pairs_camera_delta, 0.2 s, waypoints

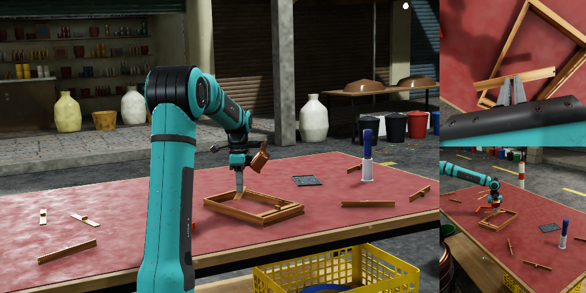R 67 140 1658, 4 99 15, 17 -16 97, 7. Base. Camera 532, -5 -98 -19

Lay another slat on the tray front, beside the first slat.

position x=+45 y=+3 z=-27 rotation rx=+0.9 ry=+19.1 rz=+3.6 grip=-7 | base forward=+0 left=+0 turn_left=+0.0
